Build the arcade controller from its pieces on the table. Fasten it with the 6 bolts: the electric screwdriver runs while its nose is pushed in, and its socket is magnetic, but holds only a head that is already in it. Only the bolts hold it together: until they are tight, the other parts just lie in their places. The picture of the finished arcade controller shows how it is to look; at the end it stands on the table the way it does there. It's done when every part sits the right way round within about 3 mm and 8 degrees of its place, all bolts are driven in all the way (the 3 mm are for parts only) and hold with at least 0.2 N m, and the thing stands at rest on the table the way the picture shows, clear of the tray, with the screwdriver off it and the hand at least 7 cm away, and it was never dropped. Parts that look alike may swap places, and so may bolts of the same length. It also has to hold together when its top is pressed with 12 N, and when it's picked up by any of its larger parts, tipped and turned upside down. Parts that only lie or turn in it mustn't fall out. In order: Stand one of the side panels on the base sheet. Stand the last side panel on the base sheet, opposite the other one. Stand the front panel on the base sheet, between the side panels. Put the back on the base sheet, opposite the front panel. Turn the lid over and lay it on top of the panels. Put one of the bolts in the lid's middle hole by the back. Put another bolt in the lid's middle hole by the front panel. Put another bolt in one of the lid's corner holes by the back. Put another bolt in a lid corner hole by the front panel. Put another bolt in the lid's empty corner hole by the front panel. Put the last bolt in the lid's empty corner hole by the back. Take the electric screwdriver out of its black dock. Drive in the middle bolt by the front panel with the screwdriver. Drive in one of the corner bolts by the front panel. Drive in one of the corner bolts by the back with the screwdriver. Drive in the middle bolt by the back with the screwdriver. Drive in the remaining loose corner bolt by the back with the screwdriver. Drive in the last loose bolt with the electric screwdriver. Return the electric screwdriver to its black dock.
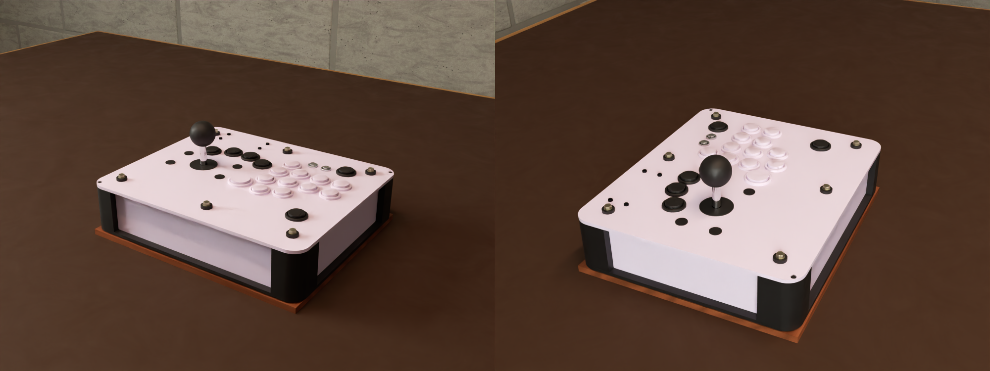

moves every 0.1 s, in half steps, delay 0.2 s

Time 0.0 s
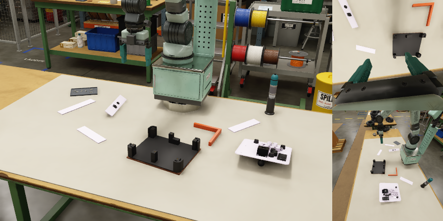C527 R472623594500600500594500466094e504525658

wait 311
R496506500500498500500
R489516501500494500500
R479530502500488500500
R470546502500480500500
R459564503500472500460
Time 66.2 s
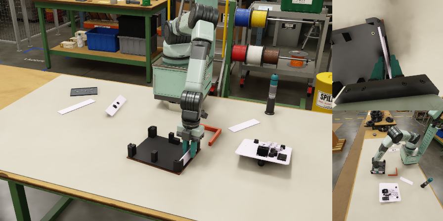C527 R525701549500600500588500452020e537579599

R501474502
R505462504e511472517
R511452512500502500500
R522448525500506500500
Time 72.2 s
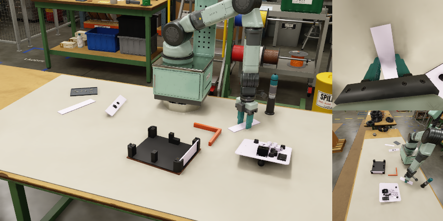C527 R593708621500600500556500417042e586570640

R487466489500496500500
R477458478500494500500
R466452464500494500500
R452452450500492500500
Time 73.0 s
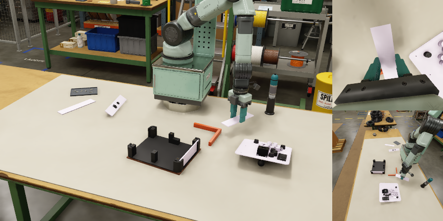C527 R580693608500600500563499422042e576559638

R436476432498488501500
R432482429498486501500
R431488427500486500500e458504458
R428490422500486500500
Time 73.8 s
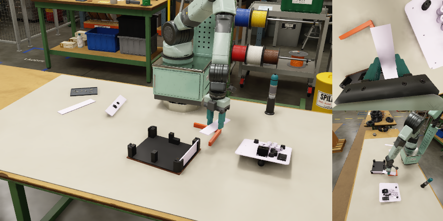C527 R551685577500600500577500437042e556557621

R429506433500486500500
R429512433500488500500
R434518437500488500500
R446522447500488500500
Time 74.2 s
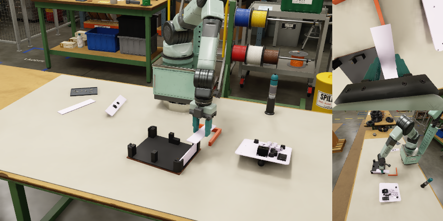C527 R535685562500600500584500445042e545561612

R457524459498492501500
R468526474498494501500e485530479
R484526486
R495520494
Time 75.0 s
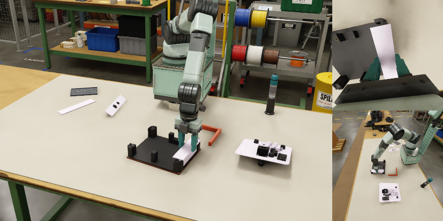C527 R523694550500600499588500452042e536573601

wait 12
R500500500500500500514
R500500500500500500512
hold
hold
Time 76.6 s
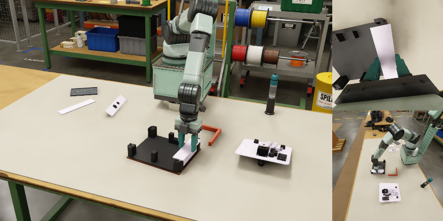C527 R523694550500600499588500452048e536573601

R500500500499500498500
R500500500497500495500
R500500500495500491500
R501500497492500484500
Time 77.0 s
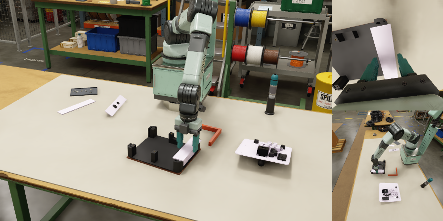C527 R522694550501600499588499452054e536573601

R501502497489500479500
R500500500485500472500
R501500502484500468500
R500498500483500466500
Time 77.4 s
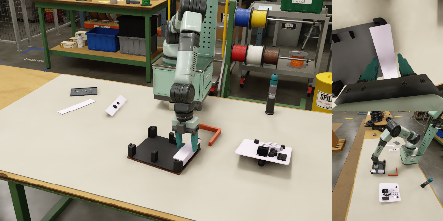C527 R523695550514599492587484453054e526571601

R500500500482500464500
R500500500480500465500
R502500499480500465500
R502500499482500464500
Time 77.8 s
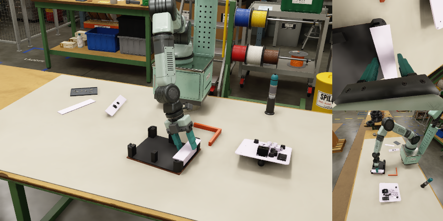C527 R523695550537591480580458457054e498570602

R502500499482498464500
R503498501482500464500
R500498500482500464500
R500498500482500464500e417588545
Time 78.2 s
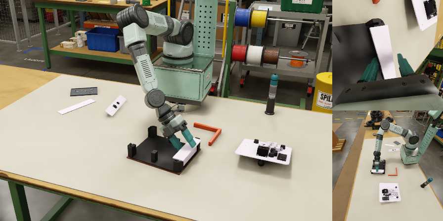C527 R523695550558575468566434465054e469582609

R500500500482500464500
R502498499483500471500
R500500500485500476500
R500500500490500480500
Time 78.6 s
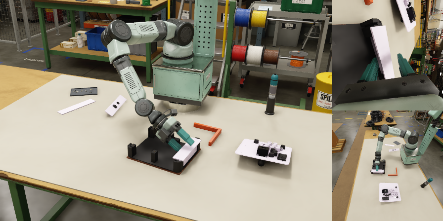C527 R523694550574553460547415475054e450601618

R500500500494500488500
hold
R501500502499500498500
hold
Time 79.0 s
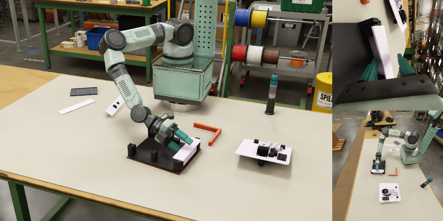C527 R523694549580541456536409481054e444612623

R500500500500500500460
R502500499500500500460
R500500500500500500460
R500500500
R500500500500500500460
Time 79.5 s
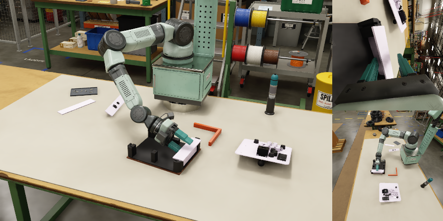C527 R523694549580541456536409481054e444613623

hold
hold
hold
hold
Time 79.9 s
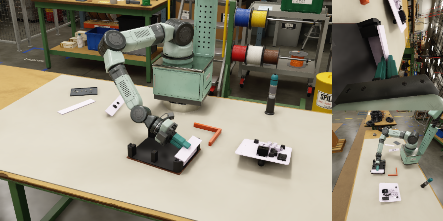C527 R524693549580540456535408481003e444613623

R498502501
R498498501
R496494502
R498494501
R500496500
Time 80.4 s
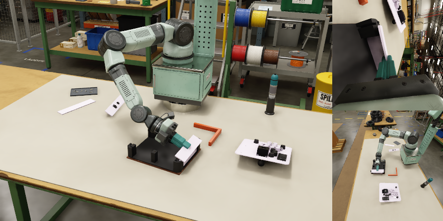C527 R524693549580540456535408481002e444612624

hold
hold
hold
hold
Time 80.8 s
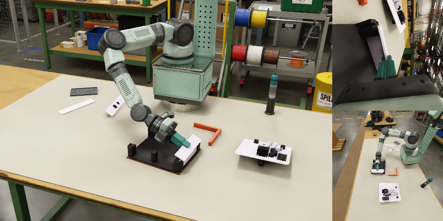C527 R523692549580541456536409481002e444611624

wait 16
R500494500
R497486499
R493478504502500504500
R488476508505500506500
R479476511509500513500
R470480516510500520500
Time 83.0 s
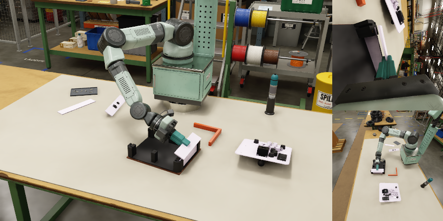C527 R523690550580542456537409481002e444608624

R459488521514498527500
R455496526517498529500
R454498528518500531500
R452498529518500531500
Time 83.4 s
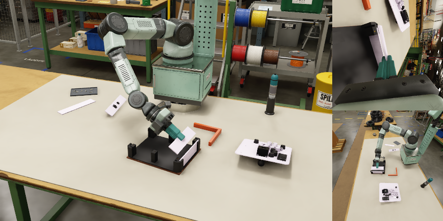C527 R516686553573555460549417474002e447592624

R452500529518500531500
R452500529517498534500
R449500528517500534500
R449500528518500531500
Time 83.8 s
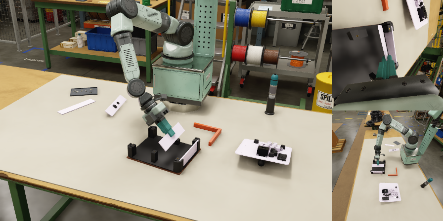C527 R506685559558575469566434464002e459574621

R448500529519500533500
R448498529519498533500
R447498527519498533500
R447498527516500532500
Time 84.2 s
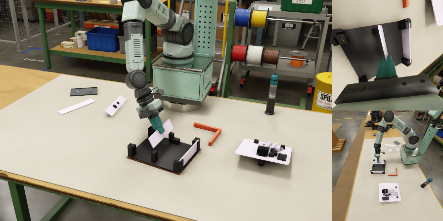C527 R495685566539590480579456457002e474561618

R448498527516500532500
R450498526517500529500
R459504521516500526500
R468510516510500520500
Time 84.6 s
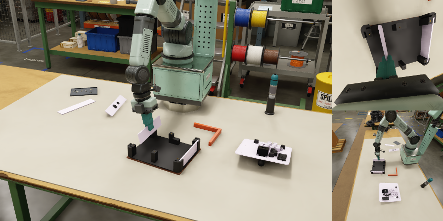C527 R484685572517598492586481453002e490556614

R479516511506498512500
R488520506504498507500
R495514503502500504500
R499506503
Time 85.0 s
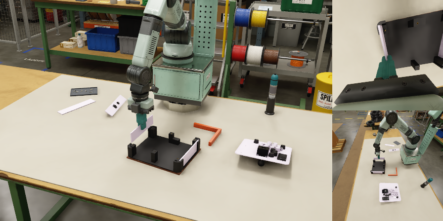C527 R477686575502600500588498453002e499557610

hold
hold
hold
hold
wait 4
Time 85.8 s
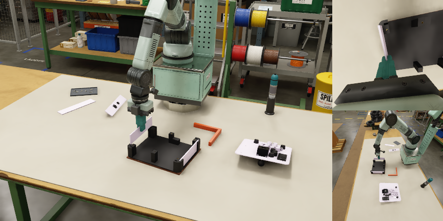C527 R476688576501600501588500453002e499559609

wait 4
R499502498
R499504498
R501504497
R501504497
hold
R497502499
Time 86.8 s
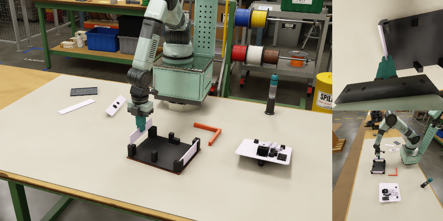C527 R476689575501600501588500452002e499559609

R499500498
R501502497
R500502496
R497504495
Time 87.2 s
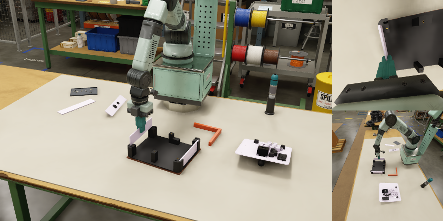C527 R476689575501600501588500452002e499560609

hold
R498502496
R499502498498500501500
R499504498
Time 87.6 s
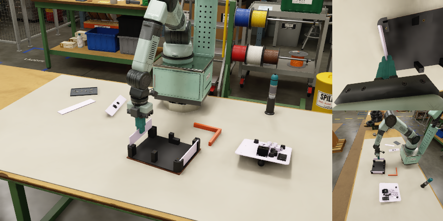C527 R476690575501600501588500452002e499561608

R499502498498502501500
hold
R499502498498500501500
R497502499498498501500
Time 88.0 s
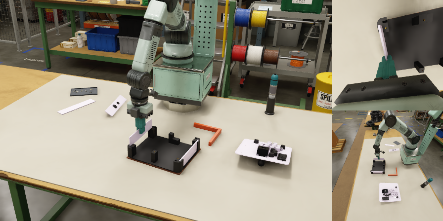C527 R476690574501600501588500452002e499561608

R497504499498496501500
hold
R497502499498500501500
R499502498498502501500
R501502497498504501500
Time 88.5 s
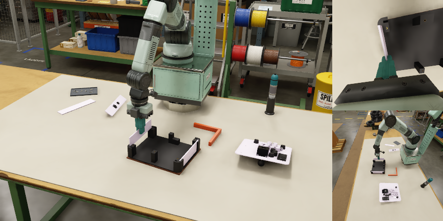C527 R475690574500600501588500453002e498561608

R501502497
R501502497
R502502499498500501500
R502504499496500502500
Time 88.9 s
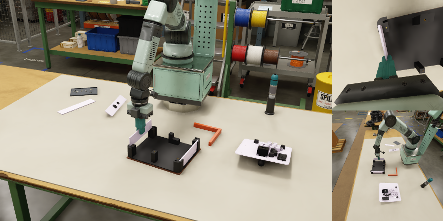C527 R475691574500600500588500452002e499561608

hold
R500502500496500500500
hold
hold
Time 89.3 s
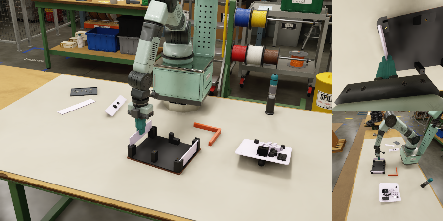C527 R476691574499600499588501453002e499561608

hold
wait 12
R500504500
R501510502
R501520502
